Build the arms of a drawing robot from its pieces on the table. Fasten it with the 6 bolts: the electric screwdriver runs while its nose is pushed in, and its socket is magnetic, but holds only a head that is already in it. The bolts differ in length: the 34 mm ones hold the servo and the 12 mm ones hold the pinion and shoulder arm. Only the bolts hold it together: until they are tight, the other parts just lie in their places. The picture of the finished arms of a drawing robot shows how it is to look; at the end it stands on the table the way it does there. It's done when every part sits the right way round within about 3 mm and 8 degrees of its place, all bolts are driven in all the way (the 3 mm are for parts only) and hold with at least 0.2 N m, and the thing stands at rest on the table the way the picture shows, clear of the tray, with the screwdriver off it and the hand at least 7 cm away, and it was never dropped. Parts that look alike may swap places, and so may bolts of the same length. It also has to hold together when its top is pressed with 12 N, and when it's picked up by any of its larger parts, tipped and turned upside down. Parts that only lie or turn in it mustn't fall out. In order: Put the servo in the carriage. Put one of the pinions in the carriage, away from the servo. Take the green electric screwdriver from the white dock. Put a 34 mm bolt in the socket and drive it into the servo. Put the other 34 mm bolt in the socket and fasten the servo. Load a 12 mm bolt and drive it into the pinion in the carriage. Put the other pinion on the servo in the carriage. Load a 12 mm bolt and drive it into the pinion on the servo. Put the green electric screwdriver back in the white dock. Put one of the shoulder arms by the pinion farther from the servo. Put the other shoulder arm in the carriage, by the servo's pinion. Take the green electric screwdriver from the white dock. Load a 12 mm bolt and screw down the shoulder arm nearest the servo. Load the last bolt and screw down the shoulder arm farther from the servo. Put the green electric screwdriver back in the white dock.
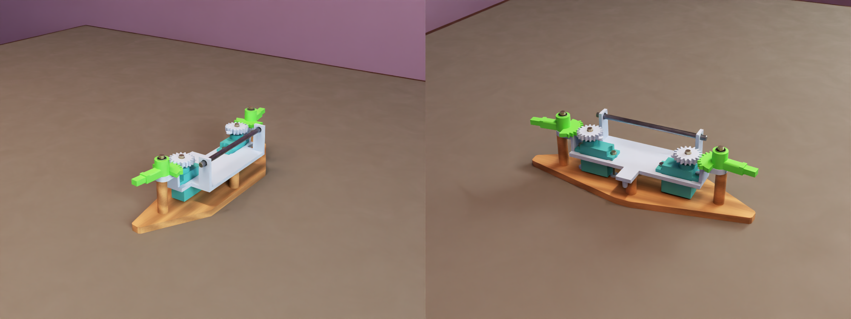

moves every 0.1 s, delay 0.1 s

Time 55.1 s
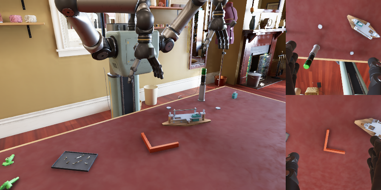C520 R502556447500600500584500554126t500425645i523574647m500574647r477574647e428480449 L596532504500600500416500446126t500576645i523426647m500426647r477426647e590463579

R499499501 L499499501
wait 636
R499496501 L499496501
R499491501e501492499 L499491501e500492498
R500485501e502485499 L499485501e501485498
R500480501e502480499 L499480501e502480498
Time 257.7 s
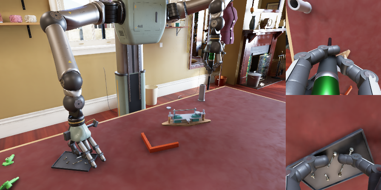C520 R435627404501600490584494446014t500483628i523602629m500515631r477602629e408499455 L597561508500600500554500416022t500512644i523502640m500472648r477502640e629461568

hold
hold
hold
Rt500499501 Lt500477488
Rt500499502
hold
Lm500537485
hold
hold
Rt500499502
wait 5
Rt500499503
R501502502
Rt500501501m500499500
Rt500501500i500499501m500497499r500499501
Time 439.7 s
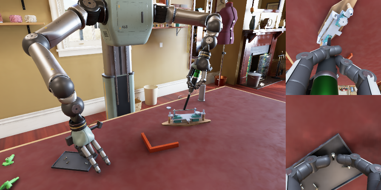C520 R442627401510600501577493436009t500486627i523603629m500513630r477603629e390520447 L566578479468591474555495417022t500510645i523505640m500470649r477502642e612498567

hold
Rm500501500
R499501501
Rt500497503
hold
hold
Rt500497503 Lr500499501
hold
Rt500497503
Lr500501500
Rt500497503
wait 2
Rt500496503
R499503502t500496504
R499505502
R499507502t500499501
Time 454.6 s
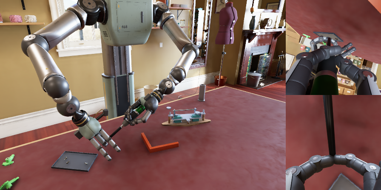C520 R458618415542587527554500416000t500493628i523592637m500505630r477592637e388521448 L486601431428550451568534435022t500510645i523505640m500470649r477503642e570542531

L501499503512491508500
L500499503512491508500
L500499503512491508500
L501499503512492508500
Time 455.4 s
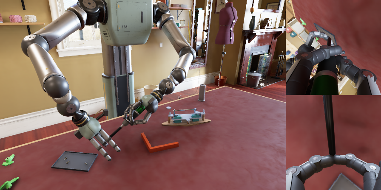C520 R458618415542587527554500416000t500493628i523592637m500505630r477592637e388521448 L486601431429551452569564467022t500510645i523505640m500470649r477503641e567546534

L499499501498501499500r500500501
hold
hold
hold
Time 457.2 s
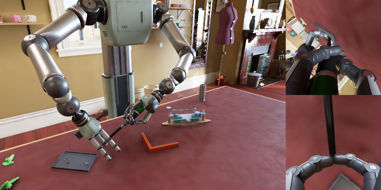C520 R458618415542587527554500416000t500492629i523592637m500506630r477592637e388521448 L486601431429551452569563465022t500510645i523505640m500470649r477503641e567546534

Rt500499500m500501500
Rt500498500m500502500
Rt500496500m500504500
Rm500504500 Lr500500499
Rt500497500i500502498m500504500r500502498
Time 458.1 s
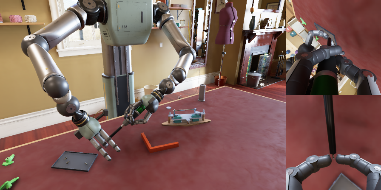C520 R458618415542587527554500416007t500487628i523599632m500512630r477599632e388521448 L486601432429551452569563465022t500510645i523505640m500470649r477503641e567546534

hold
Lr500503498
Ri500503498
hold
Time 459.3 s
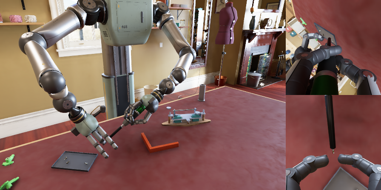C520 R456614414542587527554500416014t500483628i523603629m500515630r477602629e386518448 L486601432429551452569563465022t500510645i523505640m500470649r477503641e567546534

Lr500499501
hold
hold
hold
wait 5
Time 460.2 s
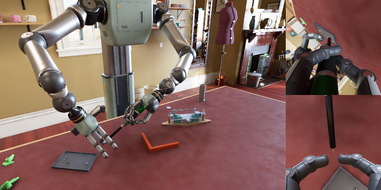C520 R456614414542587527554500416014t500483628i523603629m500515630r477602629e386518448 L486601432429551452569563465022t500510645i523505640m500470649r477503641e567546534

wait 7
L502498502
L506496504500501498500
L512493507500502495500
L520489510500503492500
L528487514500504488500
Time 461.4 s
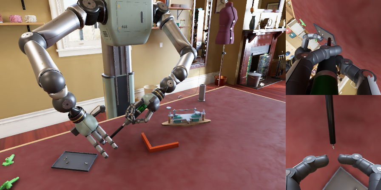C520 R456614414542587527554500416014t500483628i523603629m500515630r477602629e386518448 L490599433431554453571560463022t500510645i523505640m500470649r477503641e572543535

L534484517500506486500
L538484519501507484500
L540483520501508484500
L539483521501508485500
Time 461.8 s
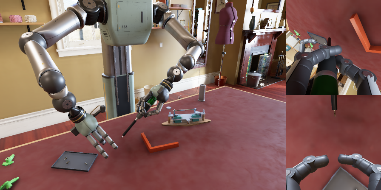C520 R456614414542587527554500416014t500483628i523603629m500515630r477602629e386518448 L505594440440569459579543457022t500510645i523505640m500470649r477503641e584534536

L539482521502509484500
L538483520503509484500
L539482519503509485500r500499500
L539483520503510485500
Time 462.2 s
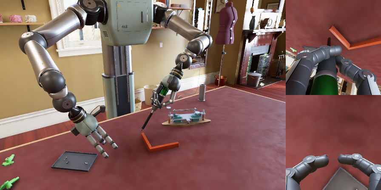C520 R456614414542587527554500416014t500483628i523603629m500515630r477602629e386518448 L522587448453582467581525447022t500510645i523505640m500470649r477503641e593522537

L539483520503510485500
L540483519504510486500
L540483519505510486500r500503498e512462496
L539483519505511486500e513451494
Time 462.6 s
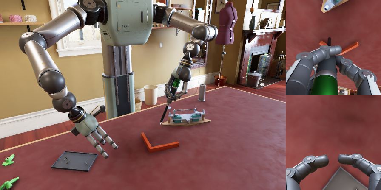C520 R456614414542587527554500416014t500483628i523603629m500515630r477602629e386518448 L542579457470593478575509435022t500510645i523505640m500470649r477502641e599508537

L538483519505511486500r500502499e510447495
L538483519506511487500e506447496
L540481519506511487500r500500501e502446496
Re503501499 L538484519506510488500e499452497
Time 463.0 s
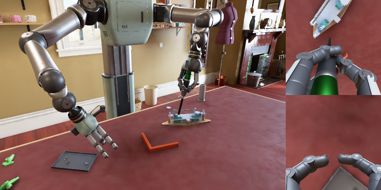C520 R455614414542587527554500416014t500483628i523603629m500515630r477602629e386518448 L557574464484598488566501425022t500510645i523505640m500470649r477504640e602486536

L534488516506509490500e496458496
L528496515506508492500r500501499e494471495
L519498509503505494500
L510504506502503496500
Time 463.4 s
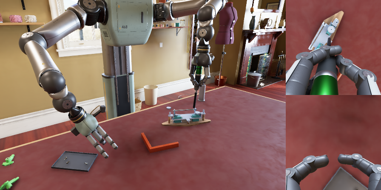C520 R456614414542587527554500416014t500483628i523603629m500515630r477602629e386518448 L571570470497600497556499417022t500510645i523505640m500470649r477503641e601472535

L505506504r500499500
L501504503t500475486
L500502502
hold
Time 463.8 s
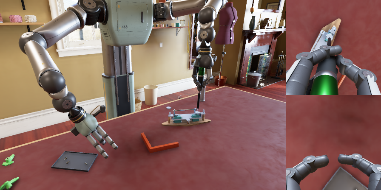C520 R456614414542587527554500416014t500483628i523603629m500515630r477602629e386518448 L573573471500600498554498416022t500510645i523505640m500470649r477503641e601473535

hold
hold
hold
hold
hold
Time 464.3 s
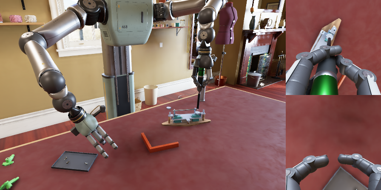C520 R456614414542587527554500416014t500483628i523603629m500515630r477602629e386518448 L573573471500600498554498416022t500510645i523505640m500470649r477503641e601473535

L500498502
Lr500500501
hold
hold
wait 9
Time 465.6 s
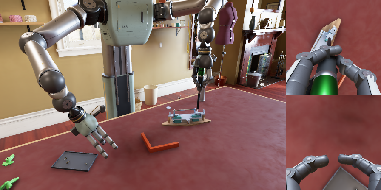C520 R456614414542587527554500416014t500483628i523603629m500515630r477602629e386518448 L573573471500600498554498416022t500510645i523505640m500470649r477503642e601473535

hold
hold
hold
hold
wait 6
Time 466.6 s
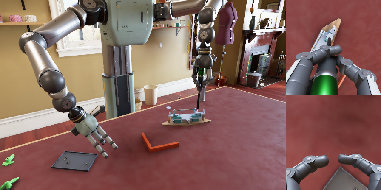C520 R456614414542587527554500416014t500483628i523603629m500515630r477602629e386518448 L573573471500600498554498416022t500510645i523505640m500470649r477503642e601473535

hold
hold
Lt500476486
hold
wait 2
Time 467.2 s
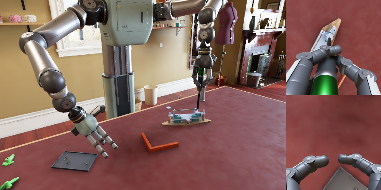C520 R456614414542587527554500416014t500483628i523603629m500515630r477602629e386518448 L573573471500600498554498416022t500510645i523505640m500470649r477503642e601473535

hold
hold
hold
hold
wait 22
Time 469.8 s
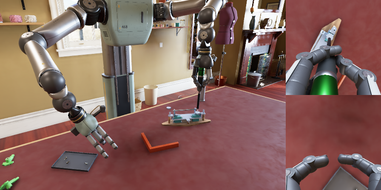C520 R456614414542587527554500416014t500483628i523603629m500515630r477602629e386518448 L573573471500600498554498416022t500510645i523505640m500470649r477503642e601473535

hold
hold
hold
hold
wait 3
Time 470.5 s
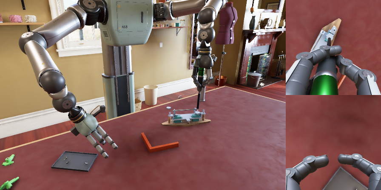C520 R456614414542587527554500416014t500483628i523603629m500515630r477602629e386518448 L573573471500600498554498416022t500510645i523505640m500470649r477503642e601473535

hold
hold
hold
hold
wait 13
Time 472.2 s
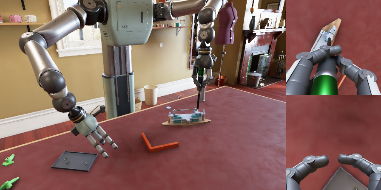C520 R456614414542587527554500416014t500483628i523603629m500515630r477602629e386518448 L573573471500600498554498416022t500510645i523505640m500470649r477503642e601473535

hold
hold
hold
hold
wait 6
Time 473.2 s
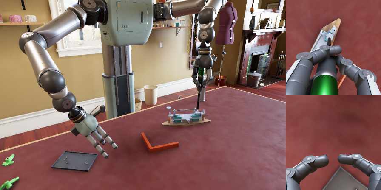C520 R456614414542587527554500416014t500483628i523603629m500515630r477602629e386518448 L573573471500600498554498416022t500510645i523505640m500470649r477503642e601473535

hold
hold
hold
hold
hold
hold
hold
Lt500476487
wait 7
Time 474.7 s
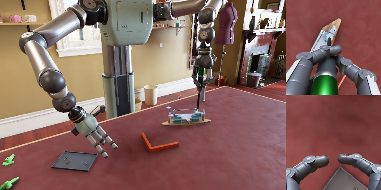C520 R456614414542587527554500416014t500483628i523603629m500515630r477602629e386518448 L573573471500600498554498416022t500510645i523505640m500470649r477503642e601473535

hold
hold
hold
hold
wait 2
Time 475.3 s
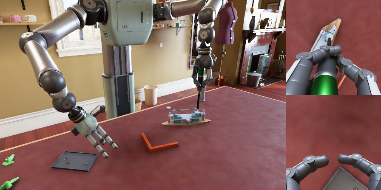C520 R456614414542587527554500416014t500483628i523603629m500515630r477602629e386518448 L573573471500600498554498416022t500510645i523505640m500470649r477503642e601473535

hold
hold
hold
hold
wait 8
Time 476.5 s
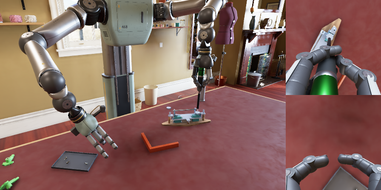C520 R456614414542587527554500416014t500483628i523603629m500515630r477602629e386518448 L573573471500600498554498416022t500510645i523505640m500470649r477503642e601473535

hold
hold
hold
hold
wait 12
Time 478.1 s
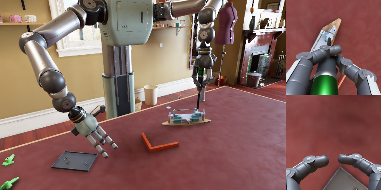C520 R456614414542587527554500416014t500483628i523603629m500515630r477602629e386518448 L573573471500600498554498416022t500510645i523505640m500470649r477503642e601473535

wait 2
Lr500499500
L500500501500500499500
L498501501500500498500
L498502500501500498500
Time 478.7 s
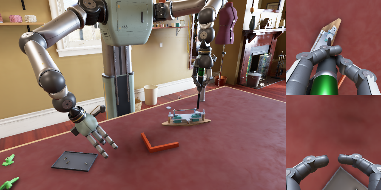C520 R456614414542587527554500416014t500483628i523603629m500515630r477602629e386518448 L573573471501600498554498416022t500510645i523505640m500470649r477502641e600474534

L499502500
L500501501
L500500502
L500500502
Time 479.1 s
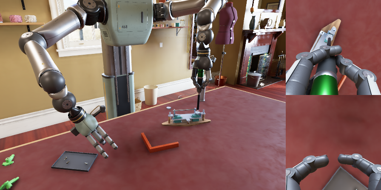C520 R456614414542587527554500416014t500483628i523603629m500515630r477602629e386518448 L572574470502600499554498416022t500510645i523505640m500470649r477502641e600474533

L500500502
L500500501
L500500501
L500501501
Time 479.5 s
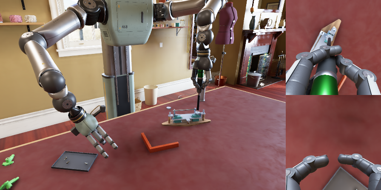C520 R456614414542587527554500416014t500483628i523603629m500515630r477602629e386518448 L572575470502600499554498416022t500510645i523505640m500470649r477502641e600474532

L500501502
L500498502
hold
hold
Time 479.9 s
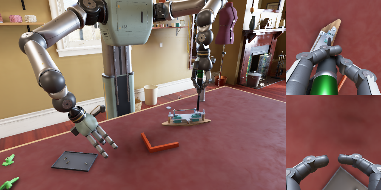C520 R456614414542587527554500416014t500483628i523603629m500515630r477602629e386518448 L572575470502600499554498416022t500510645i523505640m500470649r477502641e600475532

hold
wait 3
L500499501
L498500501
L497500501
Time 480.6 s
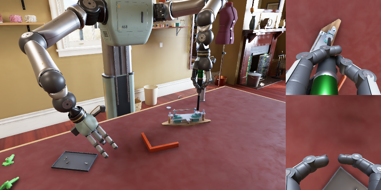C520 R456614414542587527554500416014t500483628i523603629m500515630r477602629e386518448 L572575470502600499554498416022t500510645i523505640m500470649r477502641e600475532

L498500501
L501499501
L504499502
L506500503
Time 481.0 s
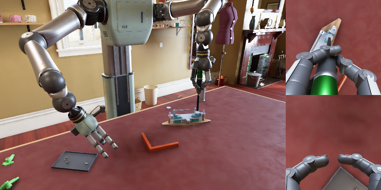C520 R456614414542587527554500416014t500483628i523603629m500515630r477602629e386518448 L572575470502600499554498416022t500510645i523505640m500470649r477502641e599475532

hold
L500498502
L496498502r500503498
L495498503
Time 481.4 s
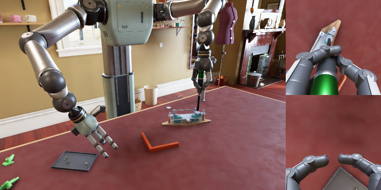C520 R456614414542587527554500416014t500483628i523603629m500515630r477602629e386518448 L572575470502600499554498416022t500510645i523505640m500470649r477502641e600475533

L497499503
L500500501r500501500
L503500498r500500501
L503500497
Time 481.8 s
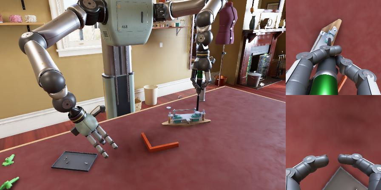C520 R456614414542587527554500416014t500483628i523603629m500515630r477602629e386518448 L572576470503600499554498416022t500510645i523505640m500470649r477503641e600475532

hold
L501499502r500501499
L500499504
Lr500500499
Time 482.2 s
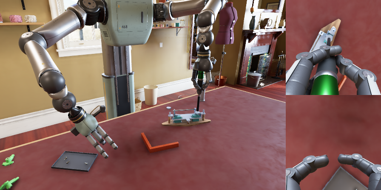C520 R456614414542587527554500416014t500483628i523603629m500515630r477602629e386518448 L572576470502600499554498416022t500510645i523505640m500470649r477504641e600475532

L499499503
hold
Lr500500501
hold
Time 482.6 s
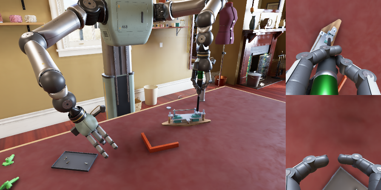C520 R456614414542587527554500416014t500483628i523603629m500515630r477602629e386518448 L572576470502600499554498416022t500510645i523505640m500470649r477503641e600475532

hold
L500499501
hold
L500500501
L500501502
L500501502
L500501502
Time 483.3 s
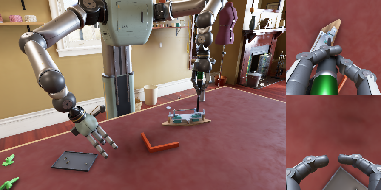C520 R455614414542587527554500416014t500483628i523603629m500515630r477602629e386518448 L572577470502600499554498416022t500510645i523505640m500470649r477503641e600476532

hold
L500498501
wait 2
L500499502
hold
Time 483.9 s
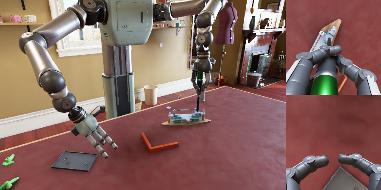C520 R456614414542587527554500416014t500483628i523603629m500515630r477602629e386518448 L572577470502600499554498416022t500510645i523505640m500470649r477503641e600476532

hold
hold
L500501501
L500503501
L500505502
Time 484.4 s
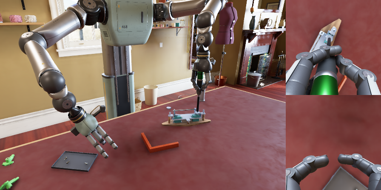C520 R455614414542587527554500416014t500483628i523603629m500515630r477602629e386518448 L572577470502600499554498416022t500510645i523505640m500470649r477503641e599476532

hold
L501504502
L501505502
L500505502
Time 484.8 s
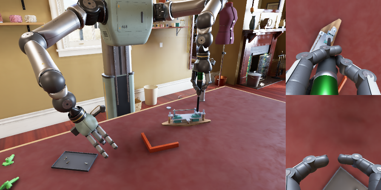C520 R455614414542587527554500416014t500483628i523603629m500515630r477602629e386518448 L572578470502600499554498416022t500510645i523505640m500470649r477503641e599477532

L500505502
L500505502
L500505502
hold
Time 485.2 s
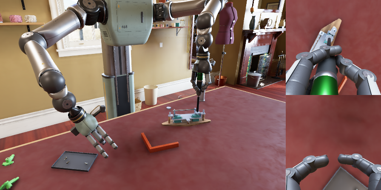C520 R455614414542587527554500416014t500483628i523603629m500515630r477602629e386518448 L572578470502600499554498416022t500510645i523505640m500470648r477503641e599477532

L500506502
hold
hold
hold
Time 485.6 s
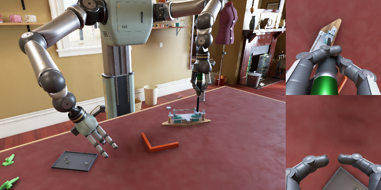C520 R455614414542587527554500416014t500483628i523603629m500515630r477602629e386518448 L572578470503600499554498416022t500510645i523505640m500470648r477503641e599477531

hold
hold
L500506503
hold
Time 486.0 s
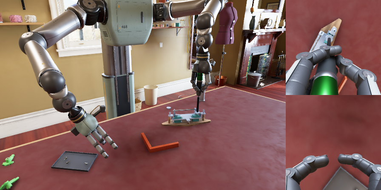C520 R456614414542587527554500416014t500483628i523603629m500515630r477602629e386518448 L572579470503600499554498416022t500510645i523505640m500470648r477503641e599477531

hold
hold
L501506502
hold
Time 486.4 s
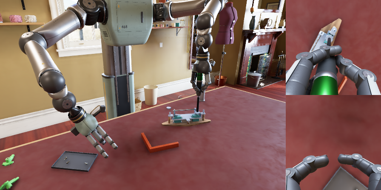C520 R455614414542587527554500416014t500483628i523603629m500515630r477602629e386518448 L572579470503600499554498416022t500510645i523505640m500470648r477503641e599477531

hold
L500506503
hold
hold
